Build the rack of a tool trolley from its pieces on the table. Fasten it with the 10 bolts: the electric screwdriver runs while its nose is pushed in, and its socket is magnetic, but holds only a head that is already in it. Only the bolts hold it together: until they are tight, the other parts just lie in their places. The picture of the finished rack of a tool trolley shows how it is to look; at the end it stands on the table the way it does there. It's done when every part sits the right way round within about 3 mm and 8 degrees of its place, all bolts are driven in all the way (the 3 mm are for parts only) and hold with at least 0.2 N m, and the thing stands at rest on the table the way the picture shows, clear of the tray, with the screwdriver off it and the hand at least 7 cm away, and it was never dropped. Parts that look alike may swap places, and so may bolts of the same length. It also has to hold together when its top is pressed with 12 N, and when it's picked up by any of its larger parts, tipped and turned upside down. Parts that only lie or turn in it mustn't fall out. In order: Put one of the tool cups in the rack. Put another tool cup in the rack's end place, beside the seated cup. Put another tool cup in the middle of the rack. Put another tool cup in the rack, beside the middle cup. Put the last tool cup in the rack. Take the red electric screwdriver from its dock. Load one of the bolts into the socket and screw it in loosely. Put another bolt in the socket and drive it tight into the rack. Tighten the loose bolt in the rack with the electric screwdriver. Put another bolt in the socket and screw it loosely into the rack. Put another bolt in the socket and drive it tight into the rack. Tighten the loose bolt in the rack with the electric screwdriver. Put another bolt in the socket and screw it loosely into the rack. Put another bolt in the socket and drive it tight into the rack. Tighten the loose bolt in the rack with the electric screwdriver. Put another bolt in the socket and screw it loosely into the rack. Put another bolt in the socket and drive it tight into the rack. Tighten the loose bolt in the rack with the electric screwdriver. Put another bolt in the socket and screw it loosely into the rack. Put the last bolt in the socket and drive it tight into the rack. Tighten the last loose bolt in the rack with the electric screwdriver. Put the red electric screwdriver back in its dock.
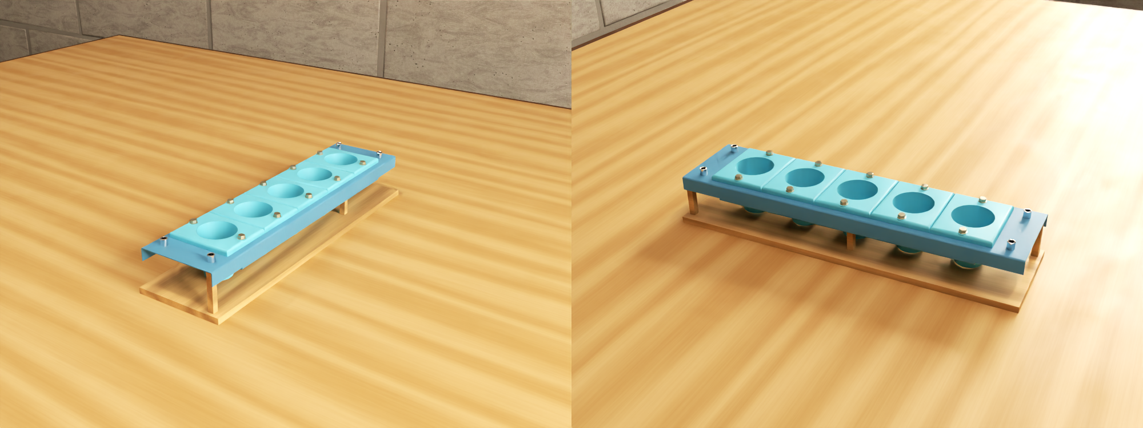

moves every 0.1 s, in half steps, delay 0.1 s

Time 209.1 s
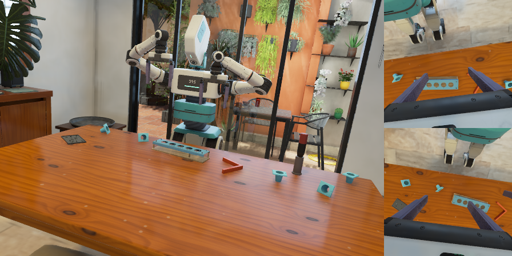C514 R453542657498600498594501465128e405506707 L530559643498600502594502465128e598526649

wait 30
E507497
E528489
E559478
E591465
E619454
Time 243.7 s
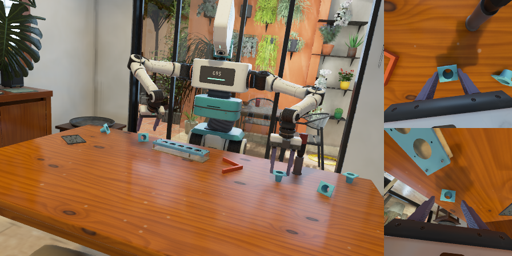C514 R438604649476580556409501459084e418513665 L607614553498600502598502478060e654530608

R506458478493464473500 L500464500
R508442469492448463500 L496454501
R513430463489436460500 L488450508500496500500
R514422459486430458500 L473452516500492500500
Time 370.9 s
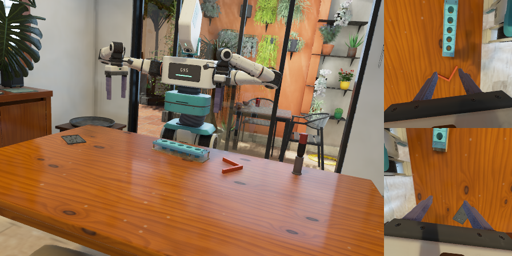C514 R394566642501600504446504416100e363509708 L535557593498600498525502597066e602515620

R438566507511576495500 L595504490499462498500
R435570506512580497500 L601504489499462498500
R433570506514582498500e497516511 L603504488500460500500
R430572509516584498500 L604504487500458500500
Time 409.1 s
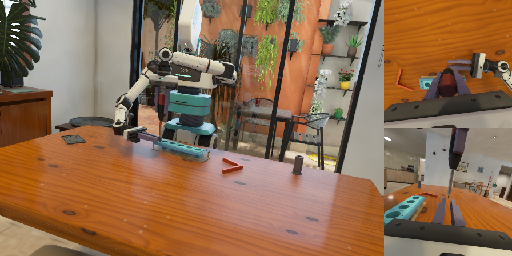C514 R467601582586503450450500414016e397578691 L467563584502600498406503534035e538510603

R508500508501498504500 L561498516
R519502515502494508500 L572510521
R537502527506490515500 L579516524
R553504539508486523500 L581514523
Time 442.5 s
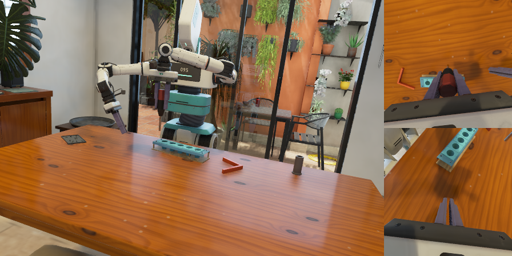C514 R411609625543590492495494400008e364530704 L466558585502600498406503534035e536508603

R391508518502496522500
R393508517502496520500
R393506519503494520500e497486511
R393506519504494522500
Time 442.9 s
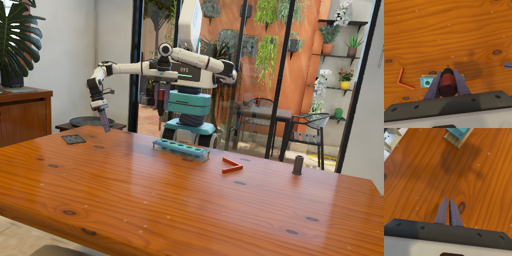C514 R387610629529595494500494400008e363528709 L466558585502600498406503534035e536508603

R391508518502496522500
R391508520502496522500
R393506519503496520500
R400506520503496520500
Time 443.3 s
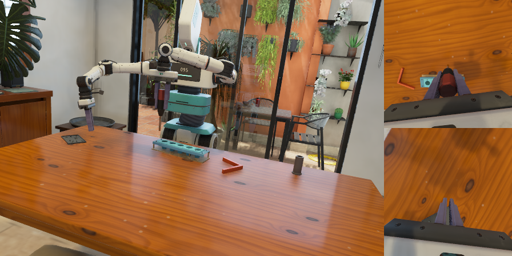C514 R362612634514599497504497400008e362526711 L466558585502600498406503534035e537508603

R407508518503496520500
R419514514503496518500
R435520512502496514500
R458526507
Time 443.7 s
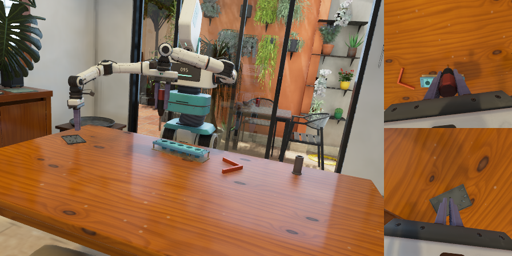C514 R344613637502600500507500400008e362526710 L466558585502600498406503534035e537508603

R478528502501498504500
R492524500501500504500
R498516501
hold
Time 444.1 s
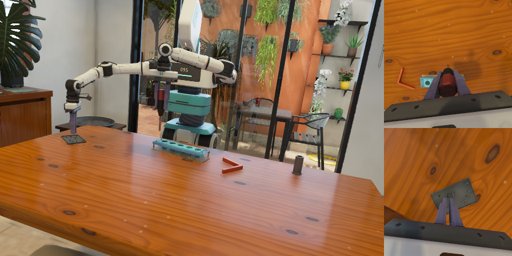C514 R338619638498600501508501400008e363528708 L466558585502600498406503534035e537508603

hold
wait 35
R500502500500500500505
R500504500
R502506501500502500500
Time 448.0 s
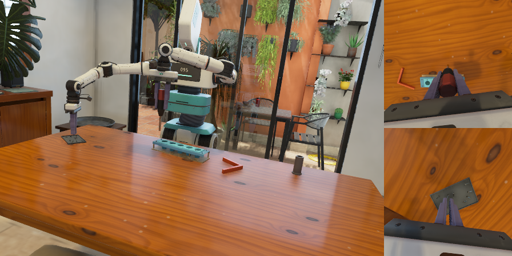C514 R338620638498600501508501400008e363529708 L466558585502600498406503534035e536508603

R501508502500504500497
R501510502500504500500e499496498
R500510500500504500500
R500510500500504500500
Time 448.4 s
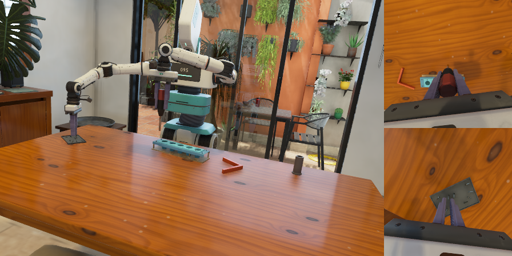C514 R338622638498600501506501400013e363529708 L466558585502600498406503534035e536508603

R501512502
R501510502
R500508500
R500508500
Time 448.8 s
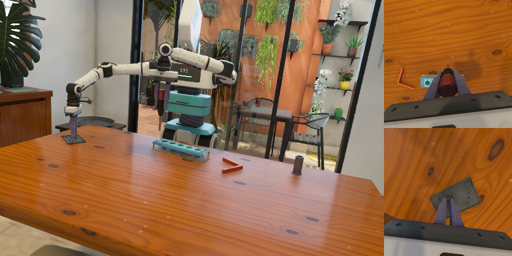C514 R338624638498600501504501400010e363529707 L466558585502600498406503534035e536508603

R500508500
R500506500
R500504500
hold
